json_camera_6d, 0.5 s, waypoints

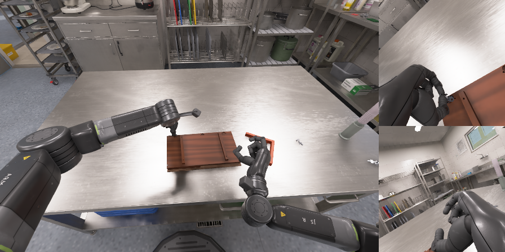R 194 58 555, -31 -51 80, 82 -57 -5, 19, tips 17 24 106, 17 71 107, 6 43 74, -10 40 66, -22 39 59. L -73 29 711, 0 74 68, 15 67 -73, 0, tips 18 -38 106, 20 -52 108, 6 -45 63, -10 -43 56, -22 -42 51. Base. Camera 602, 0 -67 -74
{"right": {"position": [0.194, 0.058, 0.555], "rotation": [-0.483, -0.639, -0.598, 0.817, -0.575, -0.045], "gripper": 0.019, "thumb": [0.017, 0.024, 0.106], "index": [0.017, 0.071, 0.107], "middle": [0.006, 0.043, 0.074], "ring": [-0.010, 0.040, 0.066], "little": [-0.022, 0.039, 0.059]}, "left": {"position": [-0.073, 0.029, 0.711], "rotation": [0.989, -0.099, 0.109, 0.148, 0.668, -0.729], "gripper": 0.000, "thumb": [0.018, -0.038, 0.106], "index": [0.020, -0.052, 0.108], "middle": [0.006, -0.045, 0.063], "ring": [-0.010, -0.043, 0.056], "little": [-0.022, -0.042, 0.051]}, "base": [0.000, 0.000, 0.000]}

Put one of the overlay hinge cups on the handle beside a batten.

{"right": {"position": [0.195, 0.058, 0.555], "rotation": [-0.484, -0.639, -0.598, 0.817, -0.575, -0.046], "gripper": 0.019, "thumb": [0.017, 0.023, 0.106], "index": [0.016, 0.070, 0.107], "middle": [0.006, 0.044, 0.074], "ring": [-0.010, 0.040, 0.065], "little": [-0.021, 0.039, 0.059]}, "left": {"position": [-0.071, 0.031, 0.712], "rotation": [0.979, -0.131, 0.156, 0.203, 0.661, -0.722], "gripper": 0.000, "thumb": [0.019, -0.042, 0.104], "index": [0.020, -0.048, 0.105], "middle": [0.006, -0.045, 0.063], "ring": [-0.010, -0.042, 0.056], "little": [-0.021, -0.042, 0.052]}, "base": [0.000, 0.000, 0.000]}
